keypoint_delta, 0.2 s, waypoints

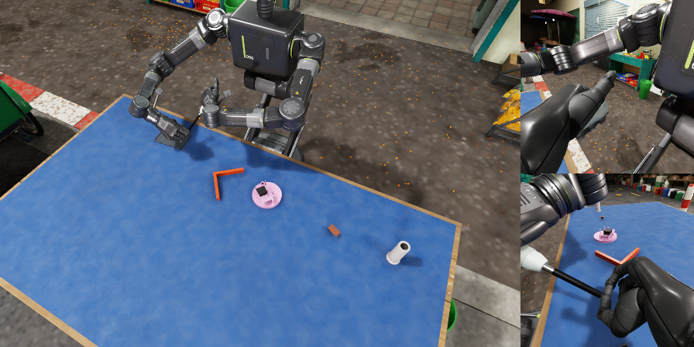R -322 960 917, 57 77 28, 55 -11 -83, 0, tips 20 38 106, 21 50 108, 7 45 62, -10 43 56, -22 41 51. L -183 879 1061, 35 63 69, 68 34 -65, 0, tips 67 -95 78, 21 -47 87, 5 -43 83, -11 -37 76, -29 -43 72. Base. Camera 1065, -1 81 59, 100 1 0

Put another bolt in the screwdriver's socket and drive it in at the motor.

R500500500499499500499499500t501507496i500495497m500500500r500500500l501499501 L496498502513503487513506488t497499501i500501495m500500494r500498495l500500498 B500500500
